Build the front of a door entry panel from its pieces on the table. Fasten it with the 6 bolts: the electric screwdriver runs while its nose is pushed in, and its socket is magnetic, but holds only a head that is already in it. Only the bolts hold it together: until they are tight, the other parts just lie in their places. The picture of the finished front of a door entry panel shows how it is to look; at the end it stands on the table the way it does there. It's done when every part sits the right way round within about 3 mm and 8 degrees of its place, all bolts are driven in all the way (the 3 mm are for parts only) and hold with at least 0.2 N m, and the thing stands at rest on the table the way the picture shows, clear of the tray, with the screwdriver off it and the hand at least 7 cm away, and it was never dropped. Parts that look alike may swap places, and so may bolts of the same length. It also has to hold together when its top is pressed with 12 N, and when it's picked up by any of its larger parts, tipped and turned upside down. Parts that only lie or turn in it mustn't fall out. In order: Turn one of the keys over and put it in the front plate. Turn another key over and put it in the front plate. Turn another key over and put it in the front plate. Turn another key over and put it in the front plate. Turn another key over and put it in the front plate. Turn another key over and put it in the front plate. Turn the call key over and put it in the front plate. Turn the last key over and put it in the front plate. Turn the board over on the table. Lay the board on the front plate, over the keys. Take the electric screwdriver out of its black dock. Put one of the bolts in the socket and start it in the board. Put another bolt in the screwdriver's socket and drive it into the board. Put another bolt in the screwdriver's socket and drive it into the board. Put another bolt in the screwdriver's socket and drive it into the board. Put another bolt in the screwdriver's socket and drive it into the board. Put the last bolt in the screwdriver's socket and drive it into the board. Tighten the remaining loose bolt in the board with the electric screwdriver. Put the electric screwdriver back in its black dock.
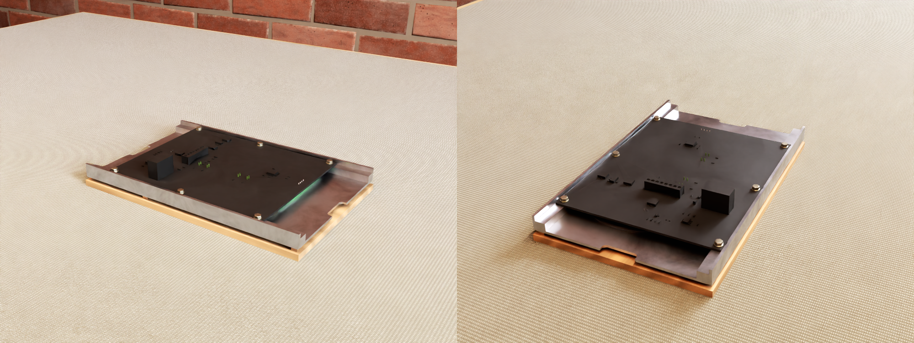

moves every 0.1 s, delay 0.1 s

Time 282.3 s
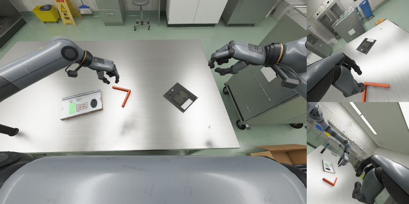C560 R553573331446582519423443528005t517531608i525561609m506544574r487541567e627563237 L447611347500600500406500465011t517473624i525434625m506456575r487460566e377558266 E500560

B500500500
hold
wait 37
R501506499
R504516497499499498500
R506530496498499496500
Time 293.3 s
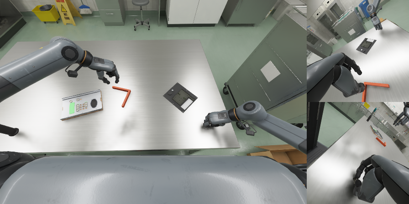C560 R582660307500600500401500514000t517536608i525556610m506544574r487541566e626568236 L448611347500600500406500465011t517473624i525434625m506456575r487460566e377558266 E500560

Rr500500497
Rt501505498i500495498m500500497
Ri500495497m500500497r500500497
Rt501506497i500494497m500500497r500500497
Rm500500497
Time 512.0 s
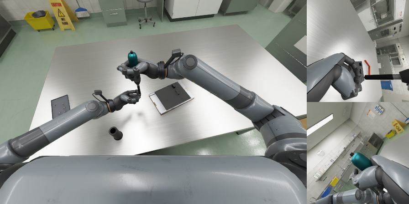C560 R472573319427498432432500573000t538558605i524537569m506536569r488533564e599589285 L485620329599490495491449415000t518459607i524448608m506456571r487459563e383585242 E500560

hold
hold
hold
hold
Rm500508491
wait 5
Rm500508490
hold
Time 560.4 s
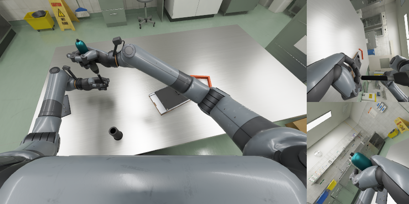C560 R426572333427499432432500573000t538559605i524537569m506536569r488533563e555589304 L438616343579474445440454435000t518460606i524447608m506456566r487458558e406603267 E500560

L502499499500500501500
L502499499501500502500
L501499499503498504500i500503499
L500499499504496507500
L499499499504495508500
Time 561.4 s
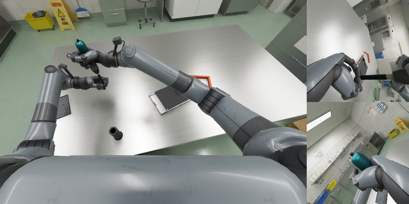C560 R426572333427499432432500573000t538559605i524537569m506536569r488533563e555588304 L438616343586489450451452427000t518460607i524448608m506456566r487458558e403604261 E500560

hold
hold
L501499500501501501500
L501498500501501502500
hold
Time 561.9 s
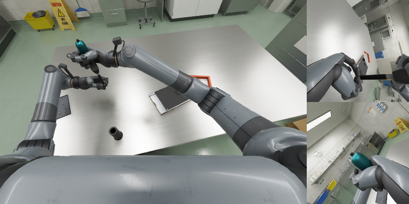C560 R426572333427499432432500573000t538559605i524538569m506536569r487533564e555588304 L438616343586491449452451427000t518460607i524448608m506456566r487458558e403603261 E500560

Rr499509491
hold
Rm500507489
hold
Li500502499
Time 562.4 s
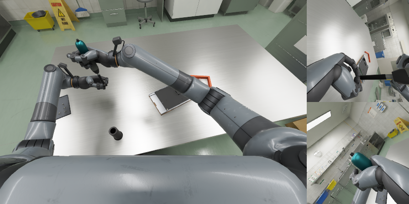C560 R426572333427499432432500573000t538559605i524537569m506536569r488533563e555588304 L438616343586491449452451427000t518460607i524448608m506456566r487458558e403603261 E500560

Lt500498499r500500501
L500500499t500499499i500501499m500500501
L500501500m500500502r500500502
L500503500
L501506499t500499500m500500502r500501502
R500498499501500500500 L501508499m500500502r500501502
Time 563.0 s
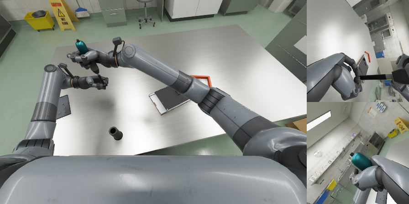C560 R426572333427499432432500573000t538559605i524537569m506536569r488533563e555589304 L438617343586491449452452427000t518460607i524448608m506456568r487458560e403603262 E500560

Rm500508490 L501508500t500500501
L501506500m500500501r500500501
L500500500m500500501r500500501
hold
hold
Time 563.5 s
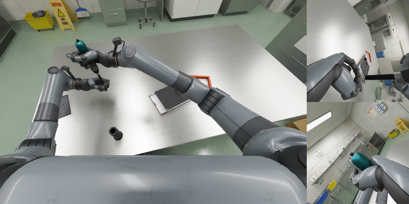C560 R426572333427499432432499573000t538559605i524537569m506536569r487533563e555589304 L438619343586491449451452427000t518460607i524448608m506456570r487459562e403604262 E500560

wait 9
Lm500500501
hold
hold
hold
hold
hold
hold
Rm500508491
hold
Ri501508486
hold
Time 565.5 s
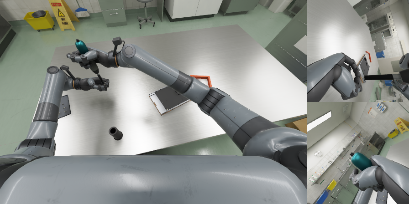C560 R426572333427499432432499573000t538559605i524537569m506536569r487533563e555589304 L438619343586491449452452427000t518460607i524448608m506456571r487459562e403604262 E500560

hold
hold
hold
hold
hold
hold
Rm500508490
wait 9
Ri501509487
hold
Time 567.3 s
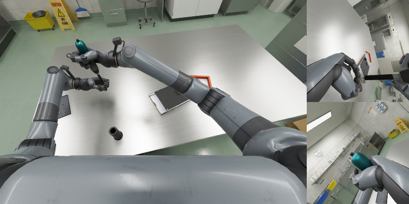C560 R426572333427499432432499573000t538559605i524537569m506536569r487533563e555589304 L438619343586491449452452427000t518460607i524448608m506456571r487459562e403604262 E500560

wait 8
Rm500507489
hold
hold
hold
hold
hold
hold
hold
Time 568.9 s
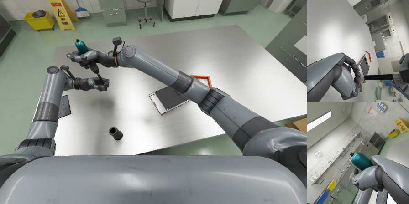C560 R426572333427499432432499573000t538559605i524537569m506536569r488533563e555589304 L438619343586491449452452427000t518460607i524448608m506456571r487459562e403604262 E500560

hold
Rm500508490
hold
hold
hold
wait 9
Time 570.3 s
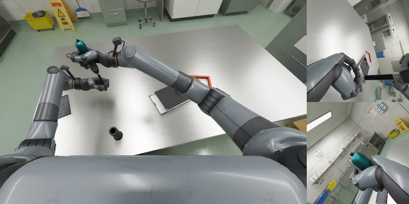C560 R426572333427499432432499573000t538559605i524537569m506536569r487533563e555589304 L438619343586491449452452427000t518460607i524448608m506456571r487459562e403604262 E500560

hold
hold
hold
hold
hold
Rm500508491
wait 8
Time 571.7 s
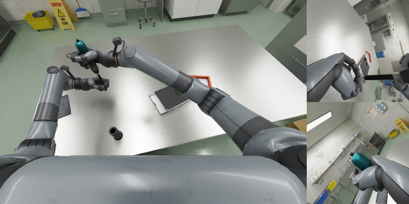C560 R426572333427499432432499573000t538559605i524537569m506536569r487533563e555589304 L438619343586491449452452427000t518460607i524448608m506456571r487459562e403604262 E500560

hold
hold
Rm500508490
hold
hold
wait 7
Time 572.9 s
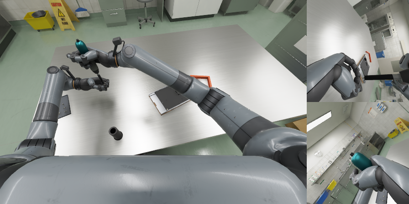C560 R426572333427499432432499573000t538559605i524537569m506536569r487533563e555589304 L438619343586491449452452427000t518460607i524448608m506456571r487459562e403604262 E500560

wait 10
Rm500507489
hold
hold
hold
hold
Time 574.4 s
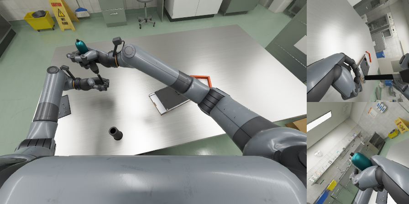C560 R426572333427499432432499573000t538559605i524537569m506536569r488533563e555589304 L438619343586491449452452427000t518460607i524448608m506456571r487459562e403604262 E500560

hold
hold
hold
hold
hold
Rm500508490
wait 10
Rr499510492
hold
hold
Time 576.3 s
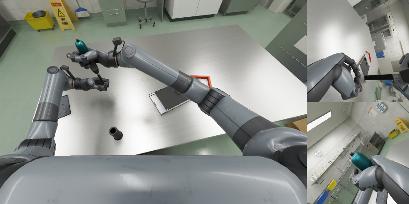C560 R426572333427499432432499573000t538559605i524537569m506536569r487533564e555589304 L438619343586491449452452427000t518460607i524448608m506456571r487459562e403604262 E500560

hold
hold
hold
Li500500501r500500501
L500503499t499502500i500497501m500500502r500500502
R506499502500502500500 L498505501t500505500i501494501m500500503r500501503
